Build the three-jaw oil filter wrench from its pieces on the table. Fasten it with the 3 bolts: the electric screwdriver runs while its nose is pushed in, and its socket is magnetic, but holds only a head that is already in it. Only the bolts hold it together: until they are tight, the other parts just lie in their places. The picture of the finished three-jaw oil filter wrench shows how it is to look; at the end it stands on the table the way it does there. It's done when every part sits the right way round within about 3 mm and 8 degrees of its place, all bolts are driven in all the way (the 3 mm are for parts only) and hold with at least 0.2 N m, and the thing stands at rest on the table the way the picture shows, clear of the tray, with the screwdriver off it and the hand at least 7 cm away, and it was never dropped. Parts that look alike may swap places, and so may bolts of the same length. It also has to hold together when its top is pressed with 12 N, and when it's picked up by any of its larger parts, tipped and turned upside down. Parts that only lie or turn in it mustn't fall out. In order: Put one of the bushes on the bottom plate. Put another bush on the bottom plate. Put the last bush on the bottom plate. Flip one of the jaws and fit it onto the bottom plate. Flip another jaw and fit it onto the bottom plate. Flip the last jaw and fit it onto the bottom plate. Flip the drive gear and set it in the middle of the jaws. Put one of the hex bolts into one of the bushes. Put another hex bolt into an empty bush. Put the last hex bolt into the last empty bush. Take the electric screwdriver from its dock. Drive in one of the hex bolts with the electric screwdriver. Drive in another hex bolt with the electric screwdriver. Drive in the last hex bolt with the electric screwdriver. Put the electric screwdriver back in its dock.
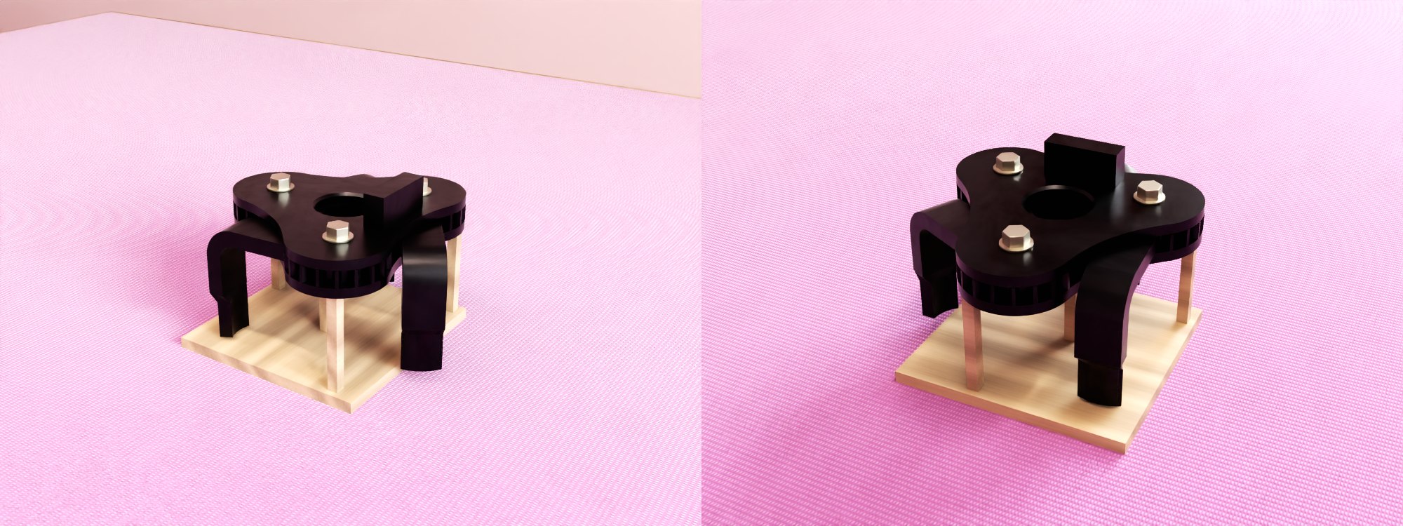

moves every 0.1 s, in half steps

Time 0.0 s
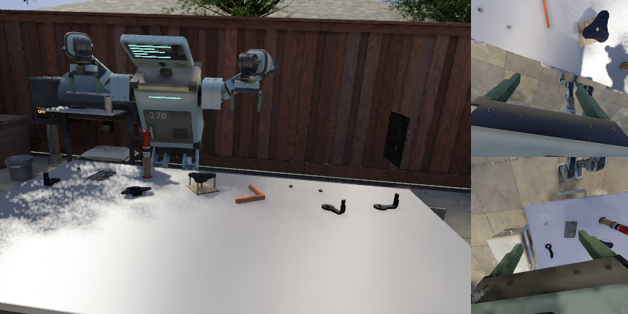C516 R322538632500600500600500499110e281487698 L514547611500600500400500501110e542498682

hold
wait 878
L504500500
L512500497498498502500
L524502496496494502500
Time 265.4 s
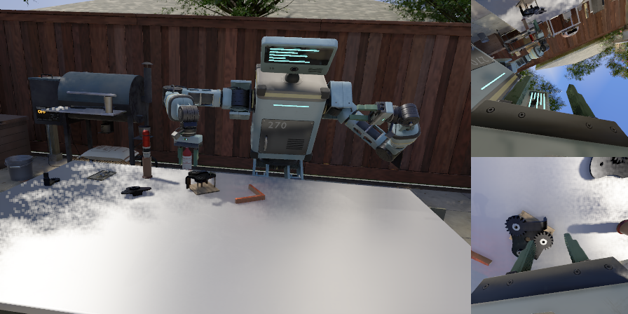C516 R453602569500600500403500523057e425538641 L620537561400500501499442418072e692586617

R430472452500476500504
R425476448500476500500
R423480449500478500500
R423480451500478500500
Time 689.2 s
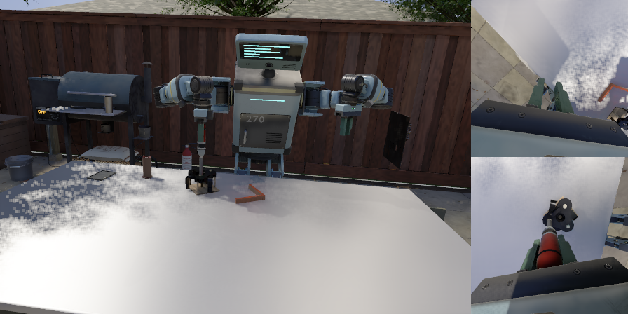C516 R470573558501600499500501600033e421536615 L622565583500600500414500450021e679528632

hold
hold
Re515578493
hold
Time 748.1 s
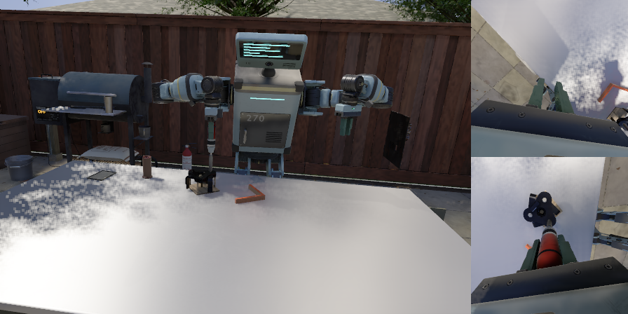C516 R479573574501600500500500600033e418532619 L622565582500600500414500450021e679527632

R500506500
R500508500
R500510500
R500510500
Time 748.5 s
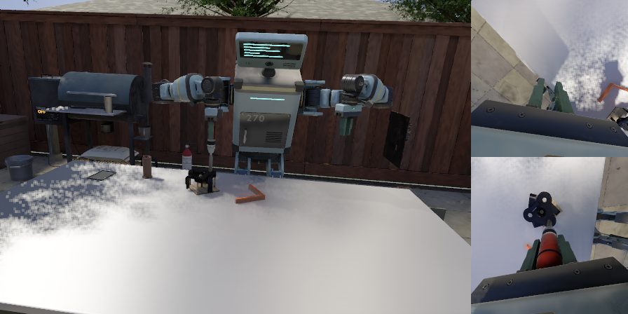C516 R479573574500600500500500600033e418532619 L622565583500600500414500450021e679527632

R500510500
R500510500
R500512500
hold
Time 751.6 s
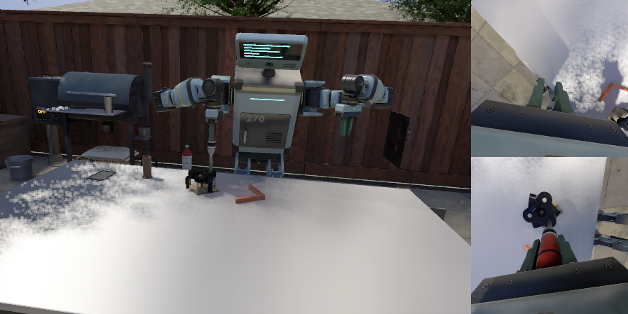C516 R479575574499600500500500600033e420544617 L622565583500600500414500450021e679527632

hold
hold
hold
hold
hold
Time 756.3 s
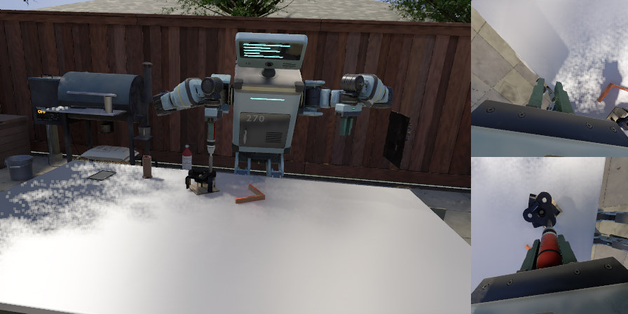C516 R478574574501600500500500600033e420544617 L622565582500600500414500450021e679527632

R483456530500502500500
R469458553502504500500
R458468570500506500500
R453478579500506500500
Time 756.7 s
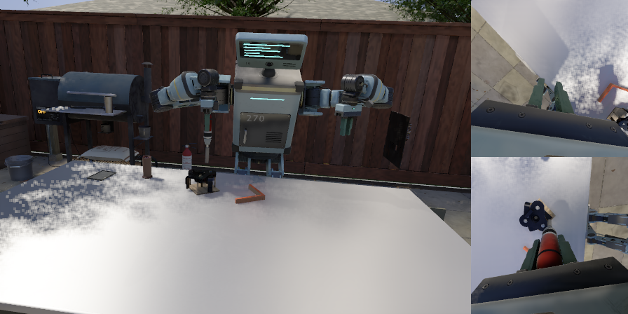C516 R472566584501600500503500600033e414541624 L622565582500600500414500450021e679527632

R449484581502508500500
R448490583502508500500
R448494585500508500500
R448496587500508500500
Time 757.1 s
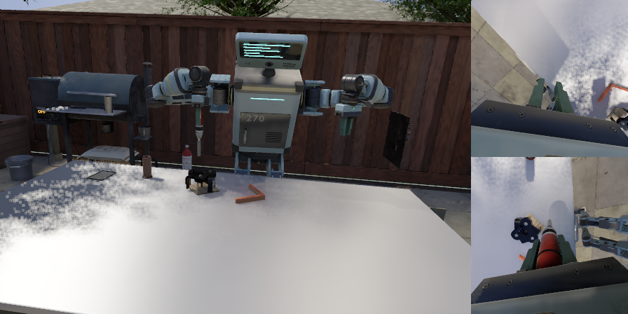C516 R461564602501600500509500600033e403538643 L622565582500600500414500450021e679527632

R446494583502508500500
R441494578502508500500
R432492569500508500500
R423488561500510500500e497472641
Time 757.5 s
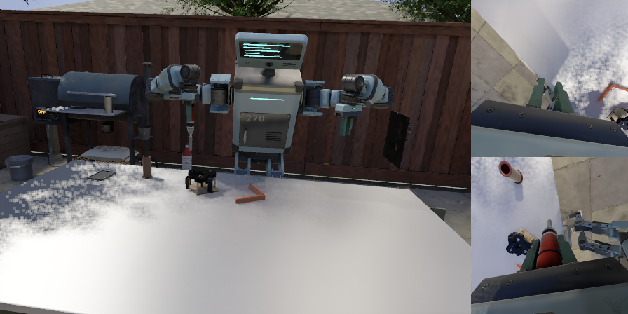C516 R448563618501600500515500599033e397531671 L622565582500600500414500450021e679527632

R414486544500510500500e507482620 Le500500500
R405486517500508500500
R404486485500506500500
R412494460502504502500
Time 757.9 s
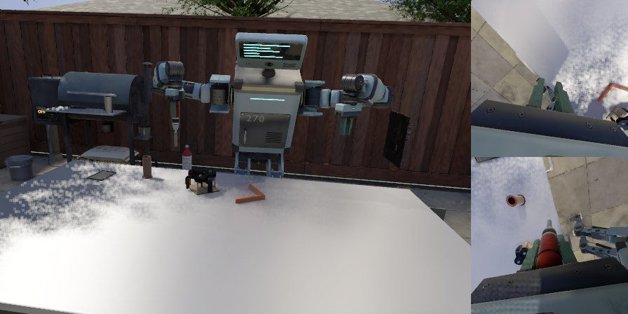C516 R429560623502600500521500598033e398528690 L622565583500600500414500450021e679527632

R420494441500504502500
R425496433500506502500
R431498432
R438504436500504500500
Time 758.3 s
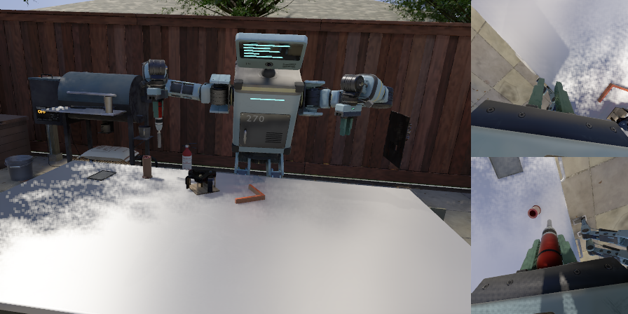C516 R412559610501600500524499597033e397529681 L622565582500600500414500450021e679527632

R446510443498504500500
R455518452
R471522469500502502500
R486520483
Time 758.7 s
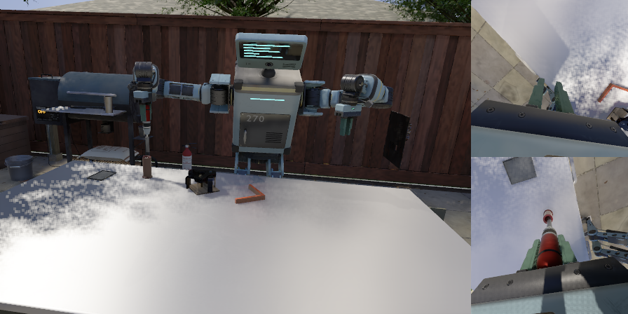C516 R402563601501600500526500596033e397531674 L622565582500600500414500450021e679527632

R497512492
R502504498
hold
hold
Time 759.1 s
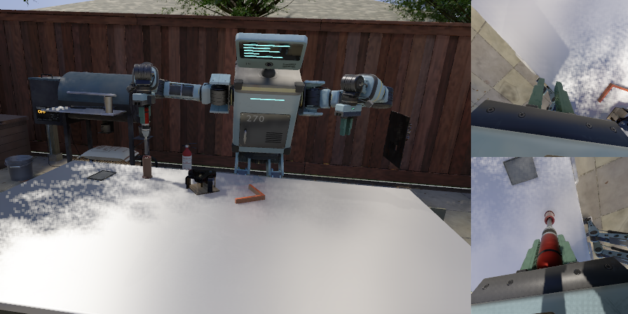C516 R402565600501600500526500596033e397532673 L622565582500600500414500450021e679527632

hold
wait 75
R500500500
R500506500
R500516502
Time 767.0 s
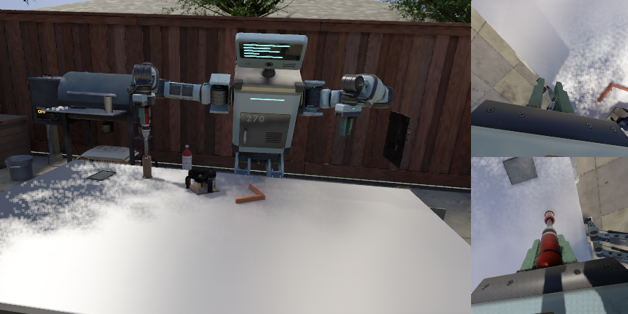C516 R402566600501600500526500596033e397532674 L622565582500600500414500450021e679527632

R502530502
R500544502
R500554502
R500558500
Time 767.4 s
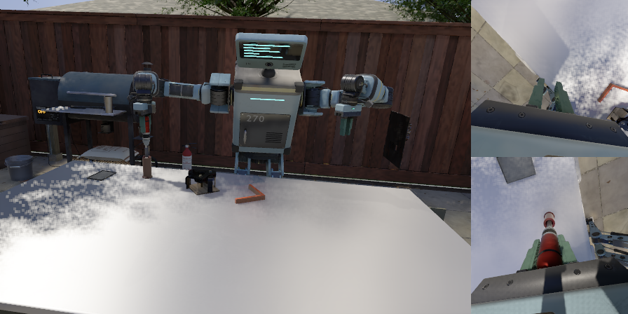C516 R402577600501600500526500596033e397531676 L622565582500600500414500450021e679527632

R500556502
R500550502
R500538502
R500528500
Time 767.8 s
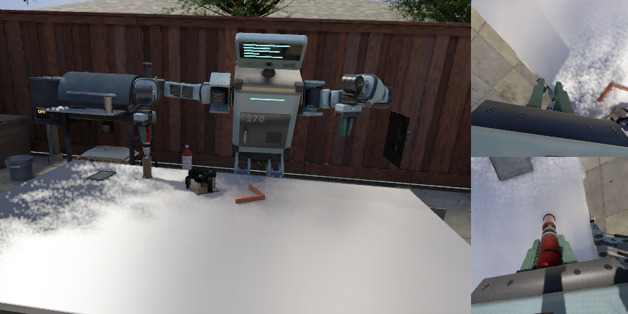C516 R402587600501600500526500596033e397531677 L622565582500600500414500450021e679527632

R500520500
R500518502
R500516502
R500512500
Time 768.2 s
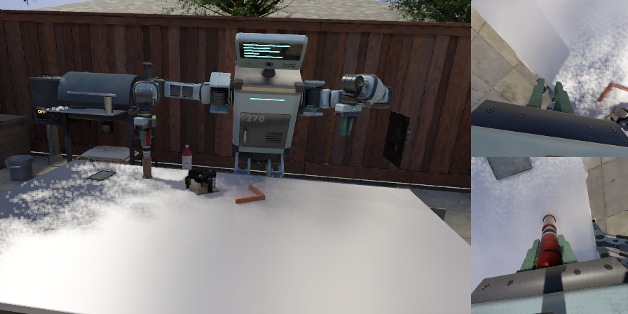C516 R402591600501600500526500596033e397531677 L622565582500600500414500450021e679527632

R500506500500500500500
R500502502
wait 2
R500502502
hold
R500504502502500500516
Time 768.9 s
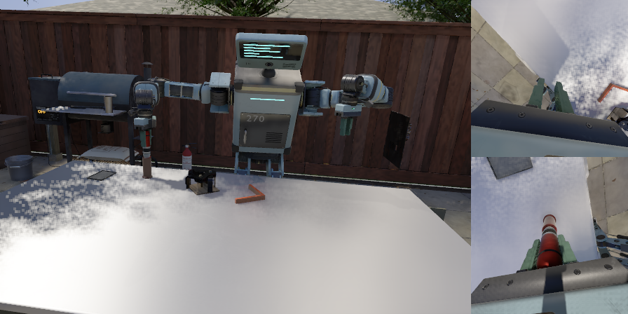C516 R402591600501600499527501596033e397531677 L622565582500600500414500450021e679527632

hold
hold
hold
R500498500
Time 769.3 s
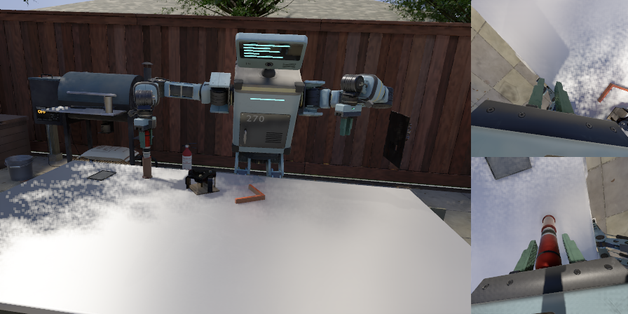C516 R402592600501600500527500596049e397531677 L622565582500600500414500450021e679527632

R500492500
R498480500e500506502
R498464500
R500448500
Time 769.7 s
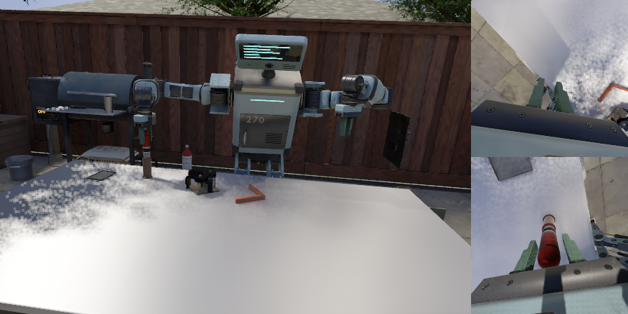C516 R402586600501600500526500596049e397532677 L622565582500600500414500450021e679528632

R500428498
R500422498
R500428500
R500442500
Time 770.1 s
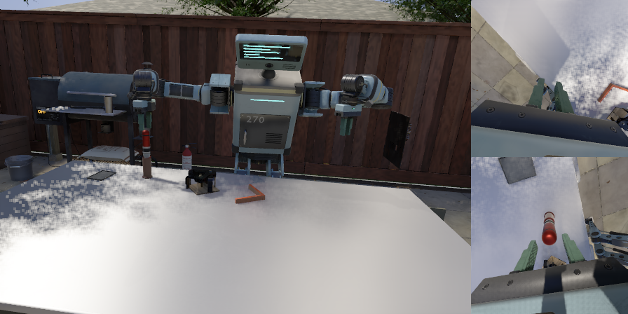C516 R402571600501600500526500596049e397532676 L622565582500600500414500450021e679528632

R500458498
R500474498
hold
R500498500
